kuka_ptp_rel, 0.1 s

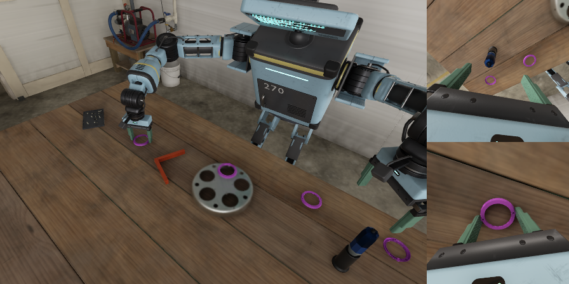R joints 121 60 -110 79 -86 70 -6, 544 -465 13, 0 -1 -100, 42 -91 1, 74. L joints 137 50 -90 75 -83 106 -23, 576 381 281, 0 0 -100, -76 -65 0, 110. Torso joints 362. Base. Camera 1039 225 713, -63 -39 -67, -56 83 4

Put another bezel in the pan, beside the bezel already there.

R: PTP_REL {A1 0.31, A2 0.18, A3 0.12, A4 0.26, A5 -0.02, A6 0.38, A7 0.07}
R: GRIP(64.8)
L: PTP_REL {A1 0.09, A2 0.59, A3 0.13, A4 1.62, A5 0.32, A6 0.05, A7 2.59}
